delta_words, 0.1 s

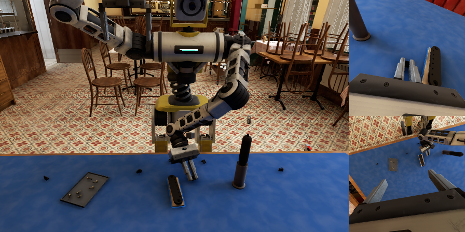R -135 72 672, 0 100 0, 100 0 4, 110. L 77 567 637, 33 53 -79, -92 0 -38, 12. Base. Camera 588, 1 44 90, 100 -2 0

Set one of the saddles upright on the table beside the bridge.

L down 3 close 4 B500500500
